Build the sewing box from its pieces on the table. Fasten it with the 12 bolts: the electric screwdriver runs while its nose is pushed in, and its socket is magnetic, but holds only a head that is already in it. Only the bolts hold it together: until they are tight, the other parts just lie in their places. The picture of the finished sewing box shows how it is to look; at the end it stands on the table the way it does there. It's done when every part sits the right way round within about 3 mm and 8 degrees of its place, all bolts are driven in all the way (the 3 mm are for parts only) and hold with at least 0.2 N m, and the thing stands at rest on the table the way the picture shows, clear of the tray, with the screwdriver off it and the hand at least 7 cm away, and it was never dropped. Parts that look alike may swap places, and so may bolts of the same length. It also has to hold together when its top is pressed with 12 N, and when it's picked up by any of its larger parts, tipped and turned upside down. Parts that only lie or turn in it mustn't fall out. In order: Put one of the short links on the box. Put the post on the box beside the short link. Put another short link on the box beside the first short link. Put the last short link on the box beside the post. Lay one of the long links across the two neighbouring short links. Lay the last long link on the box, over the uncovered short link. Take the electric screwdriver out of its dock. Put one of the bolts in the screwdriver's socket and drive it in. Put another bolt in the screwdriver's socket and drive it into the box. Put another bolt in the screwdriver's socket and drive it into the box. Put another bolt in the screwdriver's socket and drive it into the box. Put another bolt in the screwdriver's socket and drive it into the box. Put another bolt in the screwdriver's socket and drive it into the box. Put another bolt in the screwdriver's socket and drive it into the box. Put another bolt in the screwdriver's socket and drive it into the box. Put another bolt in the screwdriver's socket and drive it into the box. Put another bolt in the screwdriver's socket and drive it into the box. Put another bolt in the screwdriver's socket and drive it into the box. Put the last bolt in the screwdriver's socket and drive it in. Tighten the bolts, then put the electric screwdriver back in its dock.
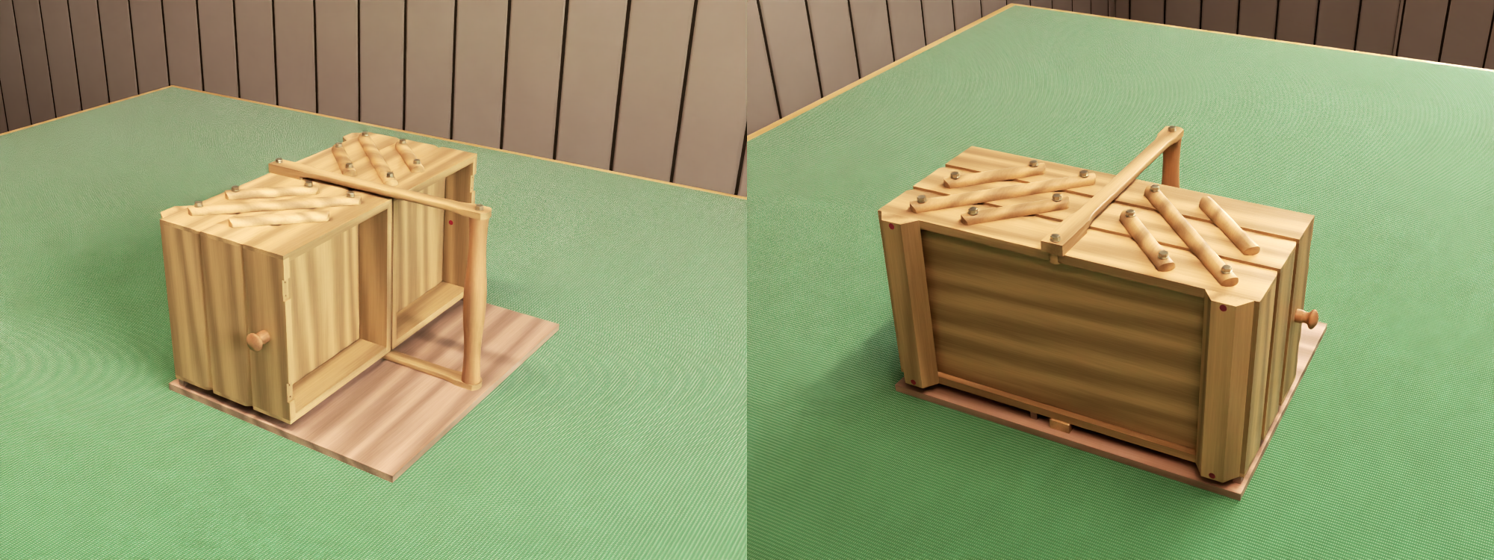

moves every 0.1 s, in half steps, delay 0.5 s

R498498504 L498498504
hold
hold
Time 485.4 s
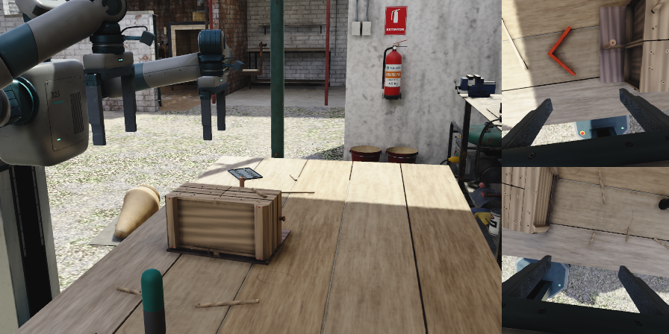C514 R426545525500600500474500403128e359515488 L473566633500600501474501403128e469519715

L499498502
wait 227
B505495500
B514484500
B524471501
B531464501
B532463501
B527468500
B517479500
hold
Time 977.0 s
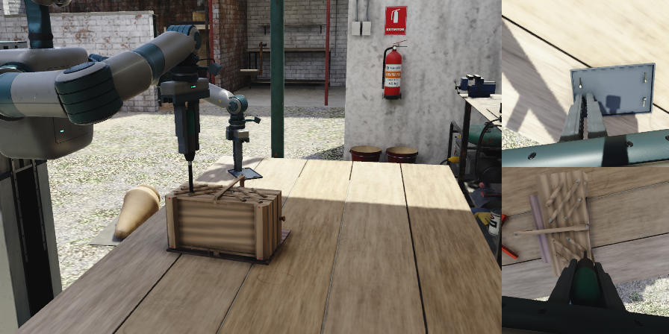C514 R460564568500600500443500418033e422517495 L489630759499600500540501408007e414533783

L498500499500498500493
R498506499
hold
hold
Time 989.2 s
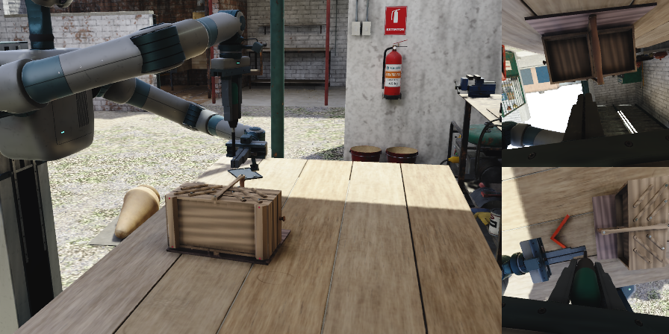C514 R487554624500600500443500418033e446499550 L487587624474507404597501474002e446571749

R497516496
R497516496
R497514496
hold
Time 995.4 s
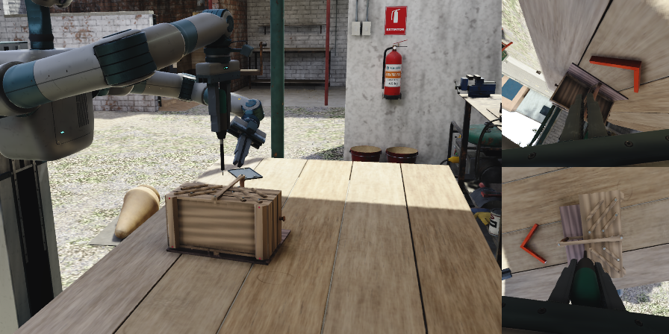C514 R479556586500600501443501418033e433503514 L490598666479558422577559523007e436541770

L508532657574412518500e480476515
L509534656571410510500
L508550644563416504500
L507572623555428498500
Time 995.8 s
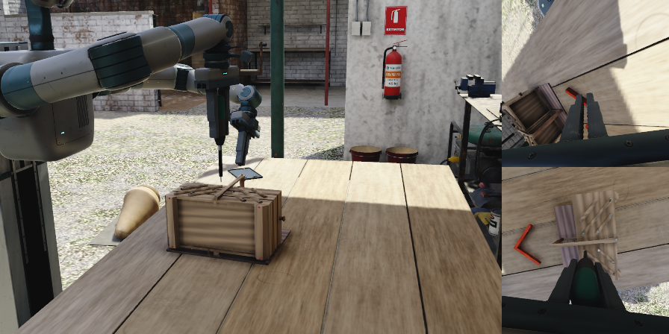C514 R478557584500600500443500418033e433503513 L492606695487586450538550578007e430534775

L504584589539448497500
L501584549524470496500
L498562521
L497536505
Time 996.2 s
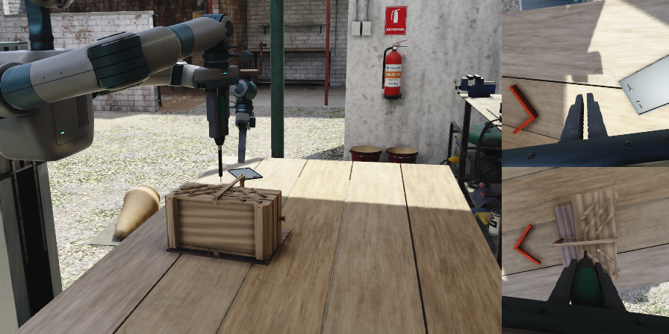C514 R478557584500600500443500418033e433503513 L493612720496598483490516598007e426530778

hold
hold
hold
hold
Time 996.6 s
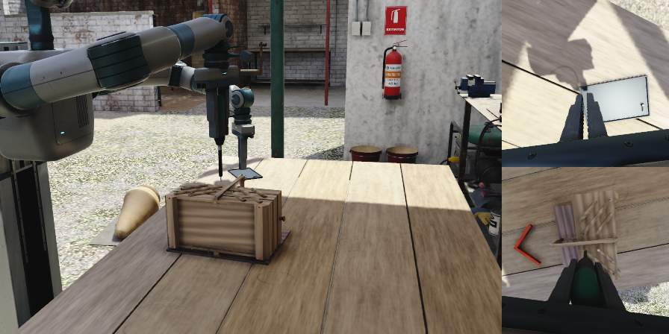C514 R478557584500600500443500418033e433504513 L494624731499600499468500595007e426533777

hold
hold
L496498498500498500500
hold
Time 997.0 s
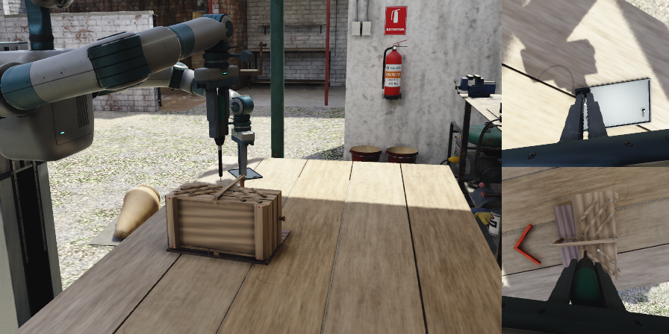C514 R478557584500600500443500418033e433503513 L494627731500600500467500594007e427534777

hold
L498496499
hold
hold
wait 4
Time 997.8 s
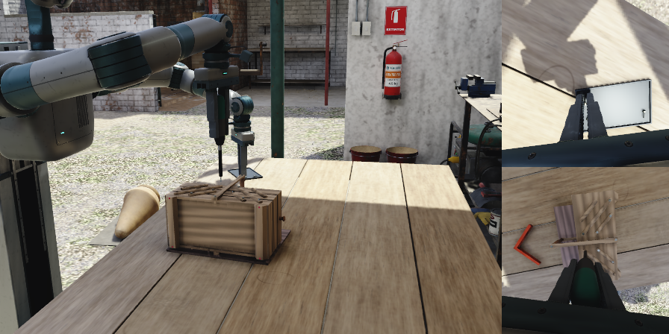C514 R478557584500600500443500418033e433503513 L494627731500600500466500594007e427534777

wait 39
R496498498 L498498499
R494500499 L494506504
R493504501 L489514508
R492508503 L489514508
R491508505 L493508505501502498500
L496500505
L495500506
L494502508
L494502508
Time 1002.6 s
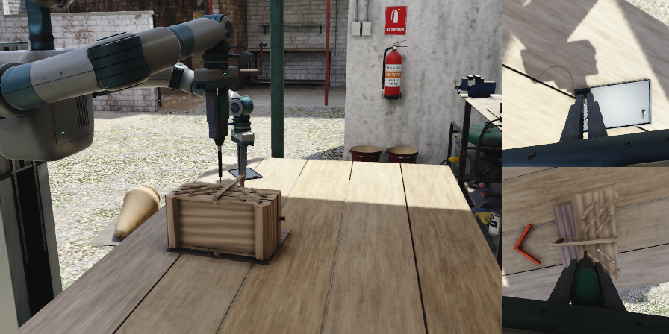C514 R478558584500600500443500418033e433504512 L493629732499600500466500594007e426534777

L494502508
L496502509
L497494507
L496486505
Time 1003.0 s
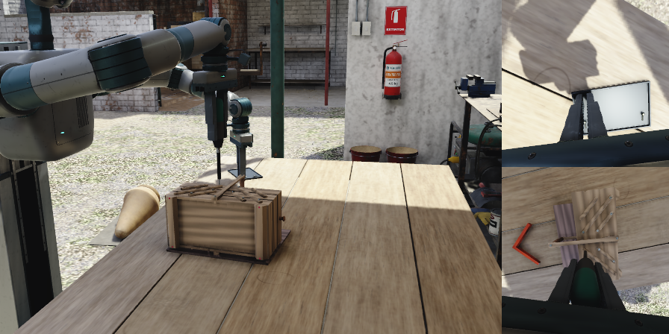C514 R477559584500600500443500418033e433505513 L493629733500600501467500594007e425534778

L499482497
L501482489
L503488484
L502494481
